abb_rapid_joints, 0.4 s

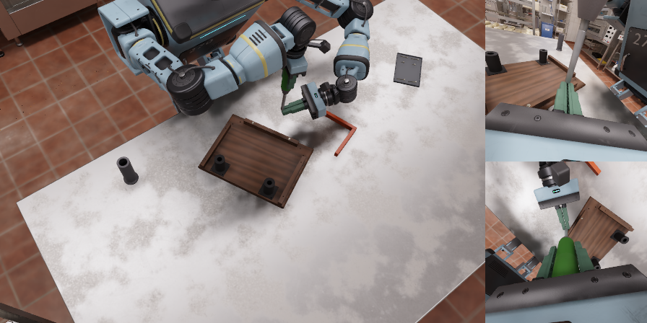R joints 135 4 -79 91 -75 101 -160, 427 54 1022, -2 0 -100, 94 -34 -2, 33. L joints 89 47 -76 100 -34 58 -89, 428 63 864, -34 -91 -22, -94 35 0, 1. Torso joints 346. Base. Camera 986 -524 1961, -39 29 -88, 59 81 1
T_ROB_R: MoveAbsJ [135.1,4.1,-79.0,91.1,-75.5,101.1,-160.1], vmax, fine, tool0;
T_ROB_R: g_MoveTo 33.3;
T_ROB_L: MoveAbsJ [89.5,46.8,-76.0,100.3,-34.0,58.2,-89.0], vmax, fine, tool0;
T_ROB_L: g_MoveTo 1.4;
Set_torso [345.8];
Set_base [0.0,0.0,0.0];

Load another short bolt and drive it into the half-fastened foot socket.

T_ROB_R: MoveAbsJ [135.3,4.0,-78.9,90.8,-75.4,101.4,-159.9], vmax, fine, tool0;
T_ROB_R: g_MoveTo 0.0;
T_ROB_L: MoveAbsJ [89.4,46.9,-75.8,100.3,-33.5,58.3,-89.2], vmax, fine, tool0;
T_ROB_L: g_MoveTo 0.5;
Set_base [-0.1,0.1,0.0];
